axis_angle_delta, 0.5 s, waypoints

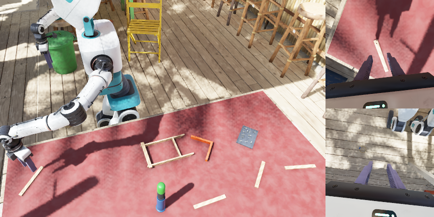R 371 -280 168, 0 0 -100, 0 100 0, 49. L 502 469 93, -1 -1 -100, -67 74 0, 50. Base. Camera 91 1285 1186, -23 -66 -72, -95 31 1

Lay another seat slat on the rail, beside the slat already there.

right position: 0.0 0.0 0.0; rotation: 0.58 0.69 -0.43 0.2
left position: 3.6 5.0 -2.1; rotation: 0.03 -0.03 1.00 10.8
